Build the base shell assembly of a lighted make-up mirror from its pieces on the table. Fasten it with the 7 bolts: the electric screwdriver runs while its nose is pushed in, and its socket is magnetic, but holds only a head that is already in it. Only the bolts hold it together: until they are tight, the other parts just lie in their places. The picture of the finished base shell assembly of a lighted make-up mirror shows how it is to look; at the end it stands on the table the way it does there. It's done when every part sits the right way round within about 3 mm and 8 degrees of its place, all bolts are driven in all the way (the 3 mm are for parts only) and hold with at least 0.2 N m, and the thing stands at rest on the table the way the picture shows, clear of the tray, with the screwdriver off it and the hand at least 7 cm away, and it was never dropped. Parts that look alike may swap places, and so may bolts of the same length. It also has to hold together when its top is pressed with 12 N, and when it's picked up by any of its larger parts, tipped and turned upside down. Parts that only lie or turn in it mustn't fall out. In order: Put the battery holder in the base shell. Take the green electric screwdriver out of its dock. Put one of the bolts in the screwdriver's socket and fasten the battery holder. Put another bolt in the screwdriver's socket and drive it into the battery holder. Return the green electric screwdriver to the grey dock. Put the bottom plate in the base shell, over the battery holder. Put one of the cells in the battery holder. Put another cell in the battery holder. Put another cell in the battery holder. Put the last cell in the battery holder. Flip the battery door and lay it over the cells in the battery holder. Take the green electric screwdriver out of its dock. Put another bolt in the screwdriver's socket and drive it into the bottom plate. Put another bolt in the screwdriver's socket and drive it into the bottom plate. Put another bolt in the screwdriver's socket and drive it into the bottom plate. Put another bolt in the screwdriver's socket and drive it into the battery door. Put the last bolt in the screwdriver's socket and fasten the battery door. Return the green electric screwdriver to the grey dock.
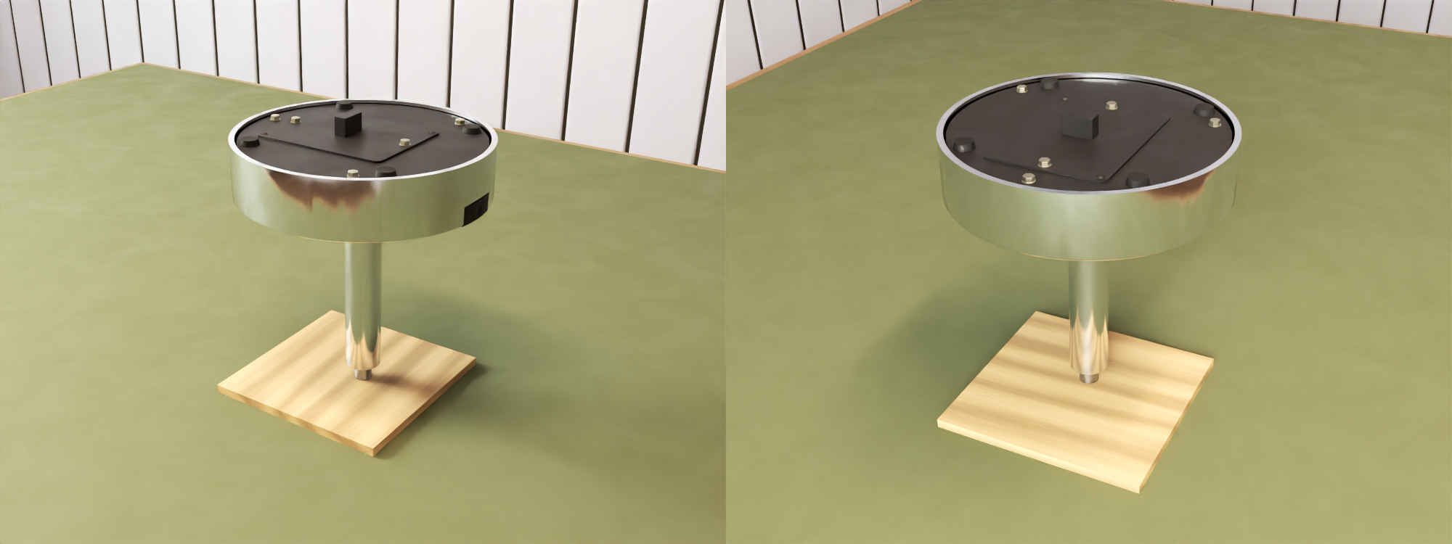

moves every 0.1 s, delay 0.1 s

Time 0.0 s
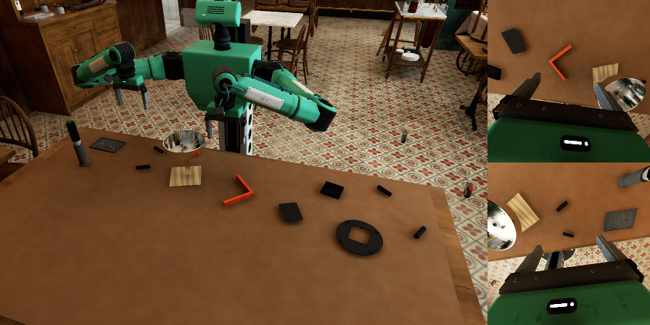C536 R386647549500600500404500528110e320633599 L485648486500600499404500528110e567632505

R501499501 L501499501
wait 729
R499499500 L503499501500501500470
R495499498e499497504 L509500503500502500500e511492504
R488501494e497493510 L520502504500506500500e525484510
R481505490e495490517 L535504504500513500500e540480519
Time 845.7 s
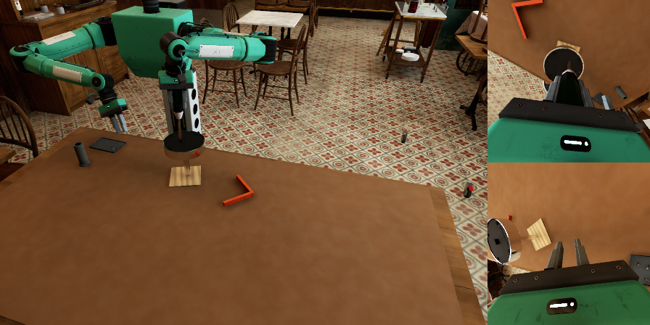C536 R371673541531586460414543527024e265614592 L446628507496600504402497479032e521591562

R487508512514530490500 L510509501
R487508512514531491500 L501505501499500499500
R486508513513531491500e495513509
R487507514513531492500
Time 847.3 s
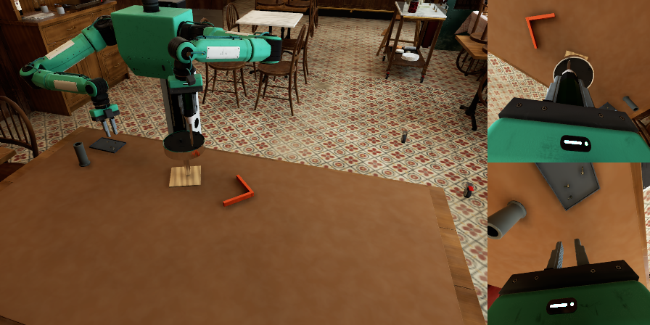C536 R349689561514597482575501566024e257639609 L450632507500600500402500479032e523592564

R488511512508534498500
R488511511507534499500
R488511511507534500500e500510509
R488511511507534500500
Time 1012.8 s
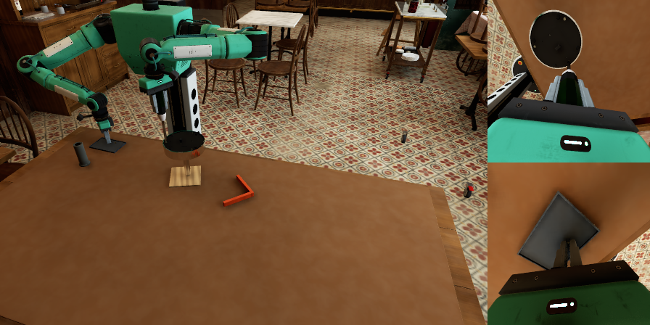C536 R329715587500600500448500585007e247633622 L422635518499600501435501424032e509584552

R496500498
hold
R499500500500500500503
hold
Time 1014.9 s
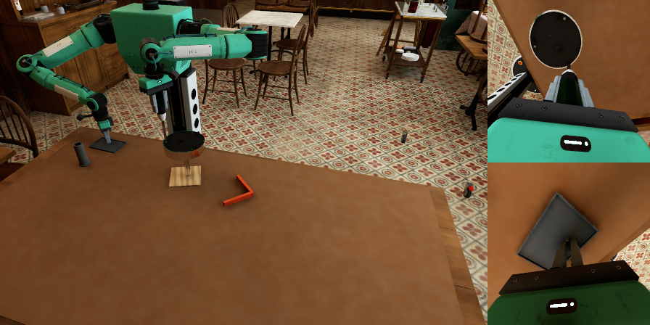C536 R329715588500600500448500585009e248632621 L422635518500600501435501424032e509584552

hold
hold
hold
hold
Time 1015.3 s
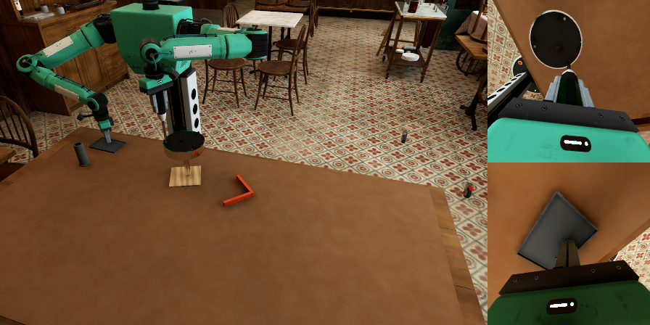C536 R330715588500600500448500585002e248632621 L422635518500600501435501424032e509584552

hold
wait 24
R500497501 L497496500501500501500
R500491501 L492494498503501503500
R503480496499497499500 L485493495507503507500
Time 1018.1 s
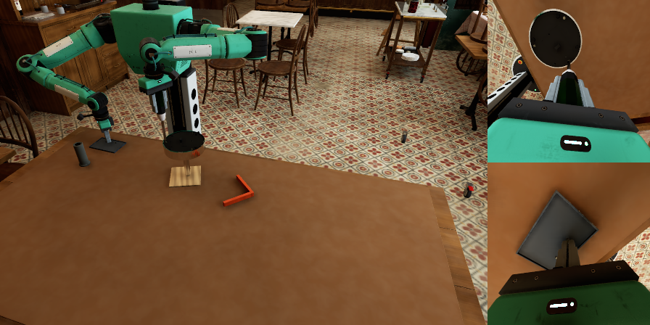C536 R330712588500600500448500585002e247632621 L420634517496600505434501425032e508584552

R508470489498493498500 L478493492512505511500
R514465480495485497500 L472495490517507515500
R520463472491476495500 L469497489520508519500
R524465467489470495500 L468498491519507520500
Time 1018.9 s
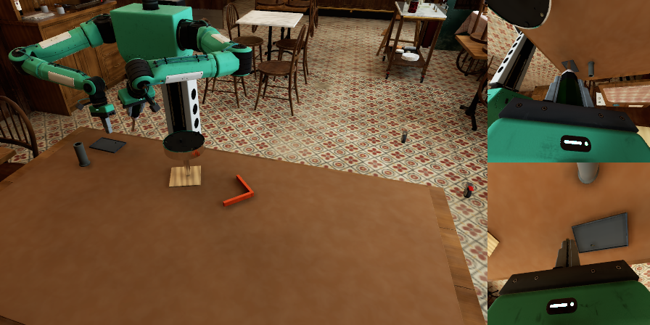C536 R347687564516596479408522531002e252617607 L399634511463580547422500437032e494596542

R531473462484470500500
R531474462483471501500
R531475460481471502500 L500498502
R531477460481472503500
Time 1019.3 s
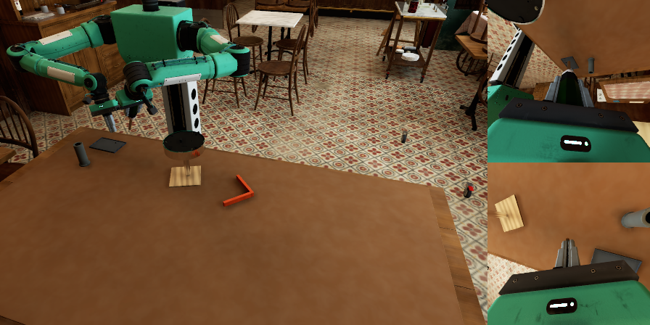C536 R362675544528589464405521477002e259611597 L398634511462579548422500438032e493596541

R531477460480473504500e520485479
R529479462480475504500
R527480465481477505500
R521485473486484504500
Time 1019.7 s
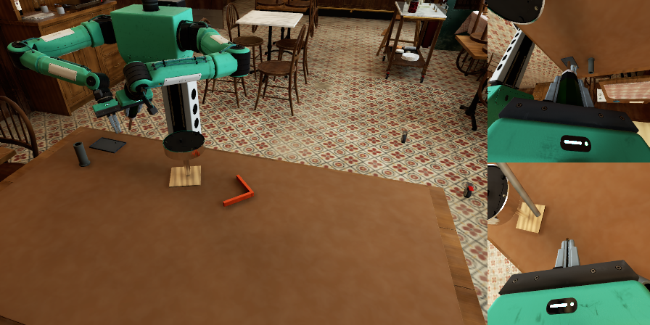C536 R374667530537581454417505444002e268605588 L398634511462579548422500438032e493596541

R514490482492492502500
R507495491
R502497497499499500500
hold
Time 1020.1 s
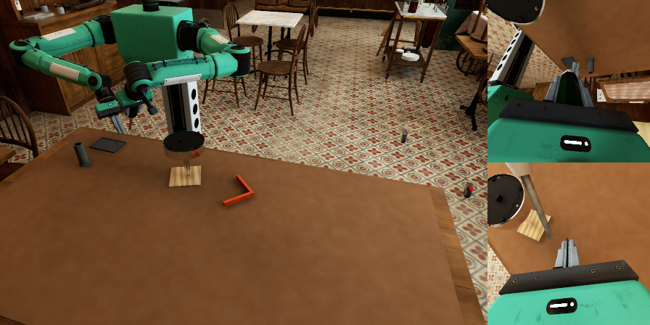C536 R378665524539578451422500438002e272604586 L398634511462579548422500438032e493596541

hold
hold
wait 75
L500498501501499500500
L500498501503494497500
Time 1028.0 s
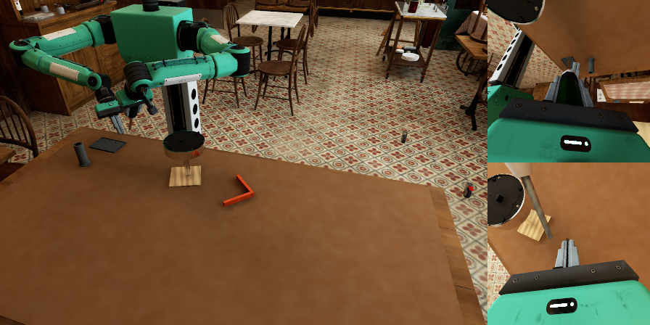C536 R378665524539578451422500438002e272604586 L398634511462579548422500437032e493596541

L500498501505489493500
L499498502507486491500
R499499502 L499498502507486491500
L499497502507486492500
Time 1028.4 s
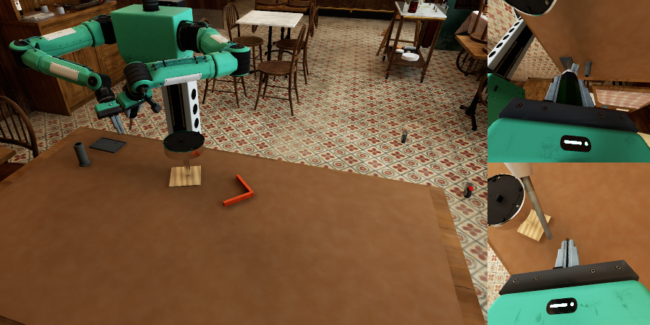C536 R378665524539578451422500438002e272604586 L398634511462579548436515425032e493595542

L500497502506487492500
L500498502504492495500
hold
hold
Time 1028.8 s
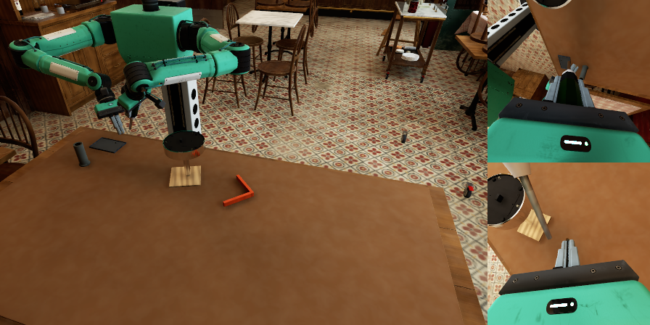C536 R378665524539578451422500438002e271604586 L398634511462579548447524419032e493594542

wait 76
R503499504
R507498507
R512498510
R515498512500500499500
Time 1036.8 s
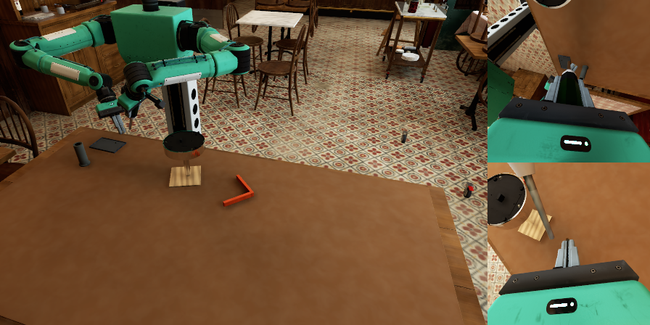C536 R380664526539578451422500438002e273604585 L398634511462579548447524419032e493594542

R513497510 L500498501
R508496505
hold
R500497502
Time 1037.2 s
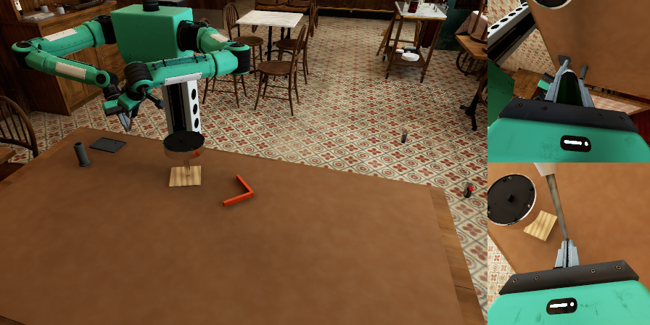C536 R385664529539578451422500438002e275605583 L398634511462579548447524419032e493594542

hold
hold
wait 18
R500500501
hold
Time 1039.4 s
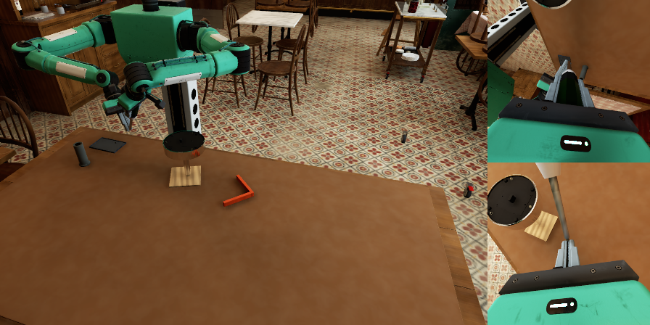C536 R384663529539578451422500438002e275605583 L398634511462579548447524419032e493594542

hold
hold
R500498501
R501496500
R501496500
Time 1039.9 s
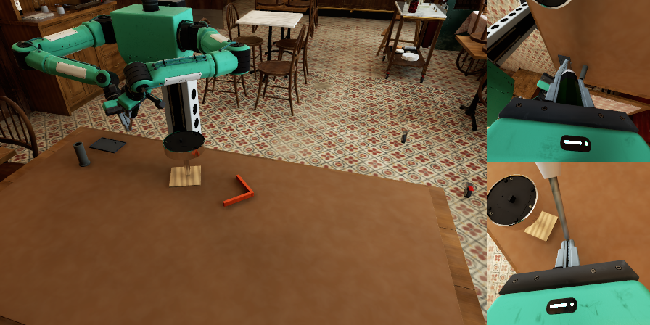C536 R385663528539578451422500438002e276604583 L398634511462579548447524419032e493594542

hold
hold
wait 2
L499498502499499500500
hold
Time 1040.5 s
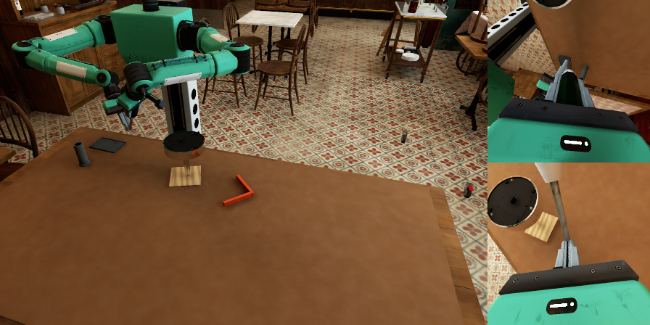C536 R385663528539578451422500438002e276604583 L398634511462579548447524419032e493594542

hold
L499498501
hold
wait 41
R500500501500500500515
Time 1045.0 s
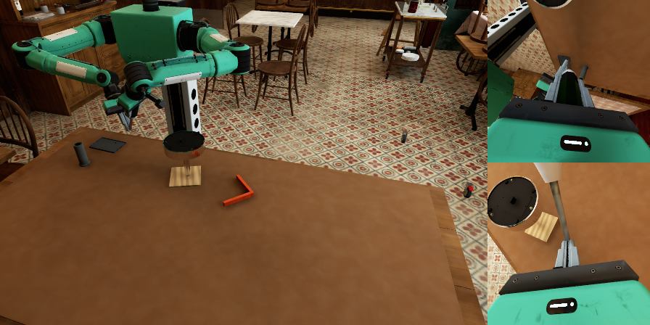C536 R385663528539578451422500438002e276604583 L398634511462579548447524418032e493594542

R500500501500500500510
hold
hold
hold
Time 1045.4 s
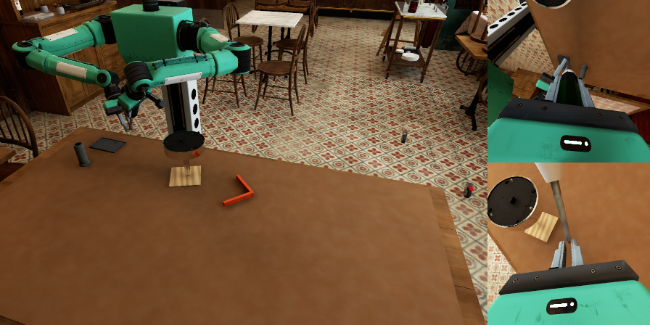C536 R385663528539578451422500438012e276604583 L398634511461579547448524418032e493594542

R497503504 L501495499
R494508507500500500512 L504491497
R487512516501500501500 L512486497498500498500
R480514526503500503500 L521483500496500496500e510487506
R473517535506499506500 L532482505492500494500
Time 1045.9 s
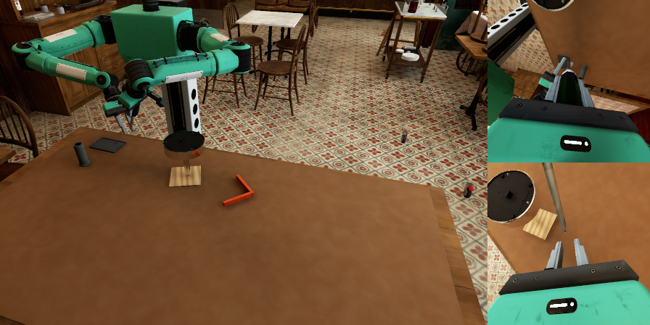C536 R381667532538579452422500438024e272606586 L402631509463581546448523418032e496591543

R470519540509498509500 L541482510488500491500
R469521540511498510500 L546484513486500489500
R469522540512499510500 L547485515486500488500
R469524540511499510500 L546490515487501488500e530490524
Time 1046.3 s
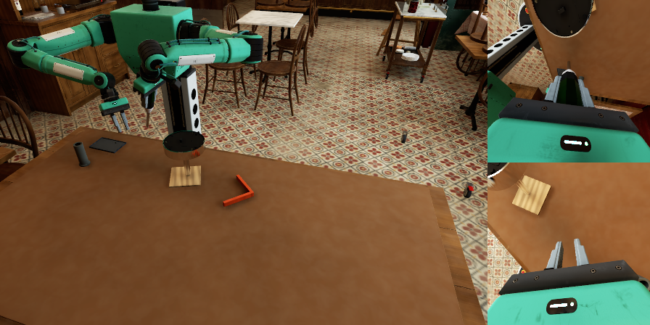C536 R369676548529589464423499436024e265604591 L419624513474592530451515414032e510585553

R469525541511498510500 L546496515486500488500
R470526541511498510500 L544506515486500489500
R470527540512499510500 L542515514486500489500
R470529538512499510500 L533521511489500490500
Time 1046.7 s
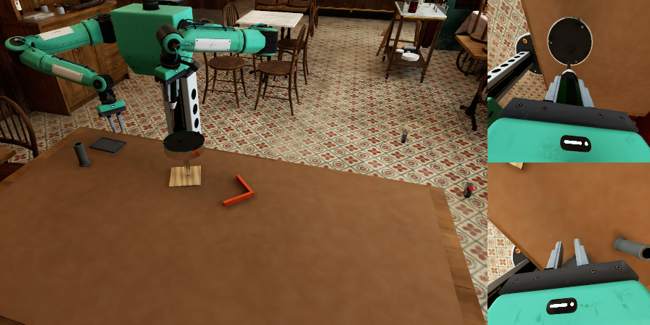C536 R356687565516596479425498434024e260605595 L439625519491599510453504412032e523585565

R470531536511498510500e495505505 L522523507493500493500
R473533534511498509500 L510519503
R477531529510499508500 L503511502499500499500
R483524521507499505500 L500504502
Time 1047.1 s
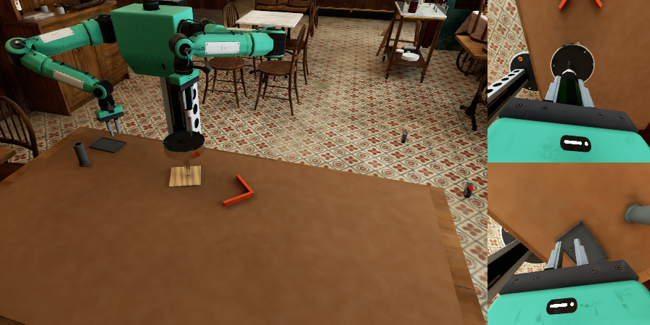C536 R345700580503600496426499432024e259609597 L447634521499600501453500412032e527588569

R489515513 L499500502
R495507507501500501500
hold
R500500501
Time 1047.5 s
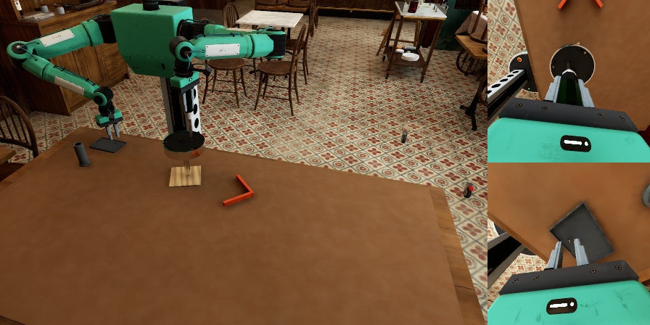C536 R341706584500600500427500432024e258611598 L447635521499600501453500412032e527589569

hold
hold
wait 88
L500500502
L500503501
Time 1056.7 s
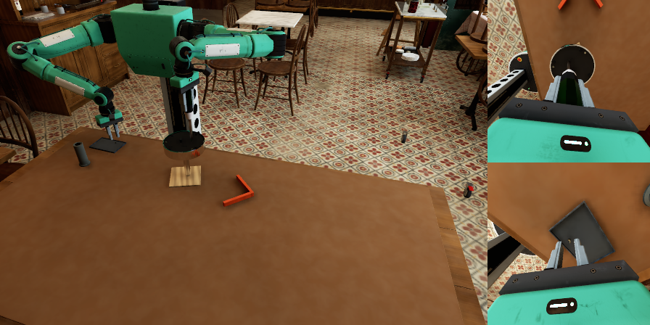C536 R341706584499600500427500432024e258611598 L447635521499600501453500412032e527589569

L500503501
hold
hold
hold
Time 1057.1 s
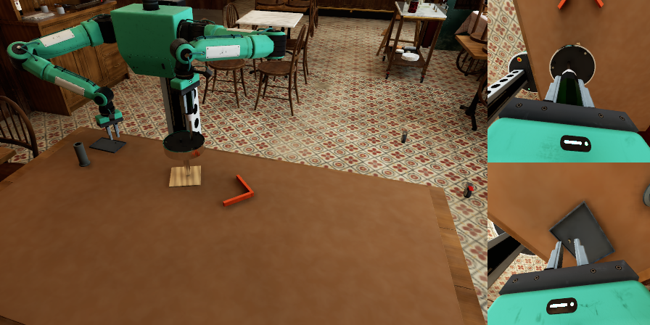C536 R341706584499600500427500432024e258611598 L447637521498600501453500412032e527589569

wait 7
L500499501
L499500502
L499501502
L499503502
L500505501500500499500
L500505501e499498499
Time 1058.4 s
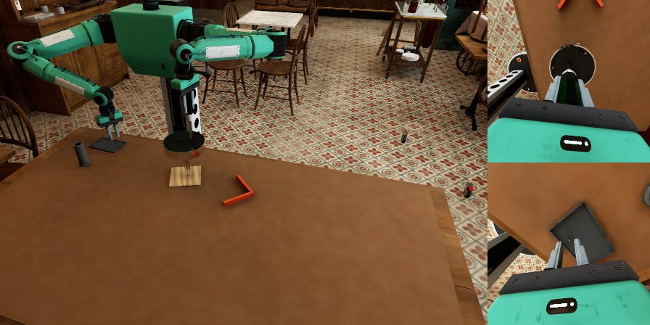C536 R341706584499600500427500432024e258611598 L447638521499600500453500412032e527589569

L500505501
hold
L500504501
L501505501
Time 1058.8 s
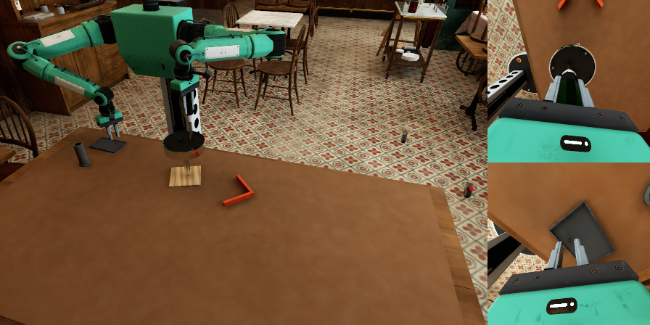C536 R341706584500600500427500432024e258611598 L447638521499600500453500412032e527589569

hold
hold
hold
L500505501
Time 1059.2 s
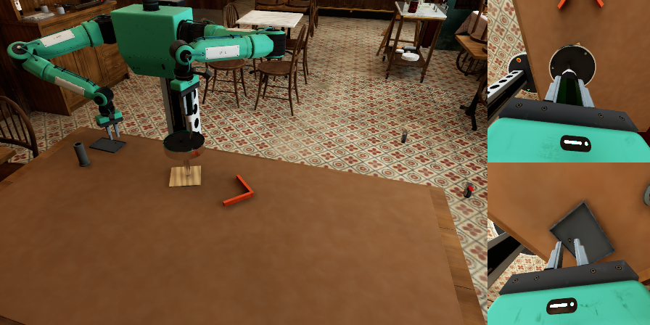C536 R341707584500600500427500432024e258611598 L447638521499600500453500412032e527589569

hold
hold
hold
L501505501
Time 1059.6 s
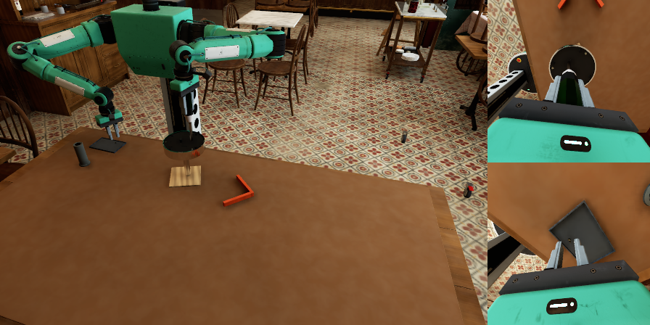C536 R341706584500600500427500432024e258611598 L447638521499600500453500412032e527589569

hold
hold
L500505501
hold
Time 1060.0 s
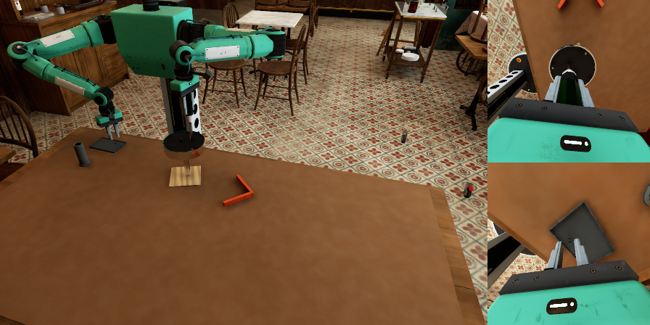C536 R341706584500600500427500432024e258611598 L447638521499600500453500412032e527589569

hold
hold
L501505501
hold
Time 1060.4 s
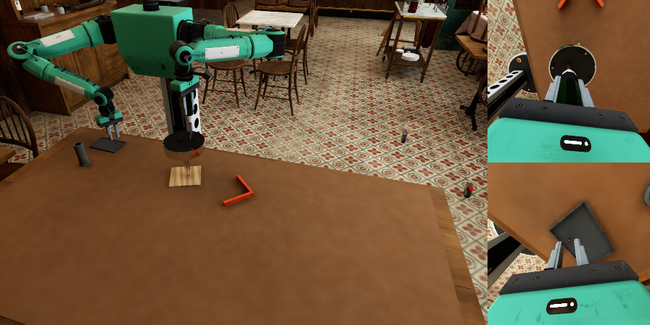C536 R341706584500600500427500432024e258611598 L447639521499600500453500412032e527589569

hold
hold
hold
hold
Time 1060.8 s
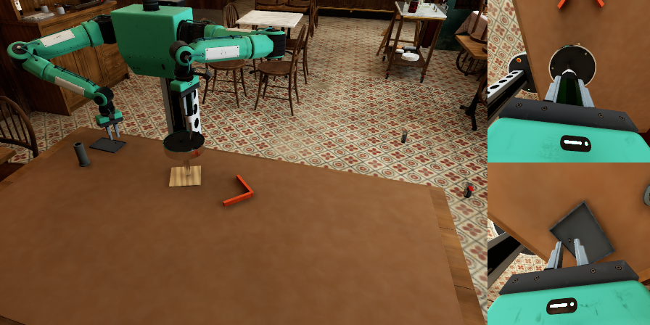C536 R341706584500600500427500432024e258611598 L447639521499600501453500412032e527589569

hold
L500504502
hold
L500504501
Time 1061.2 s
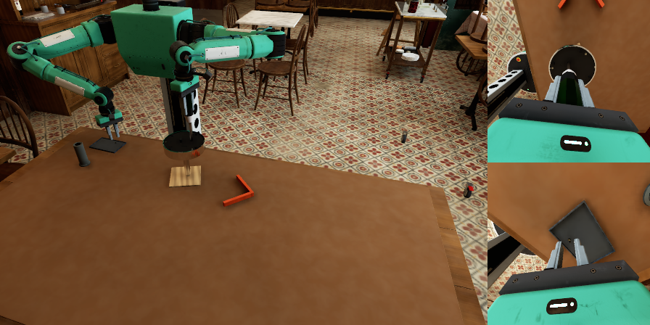C536 R341706584500600500427500432024e258611598 L447639521499600500453500412032e527589569

L500504501500501500500
hold
hold
hold
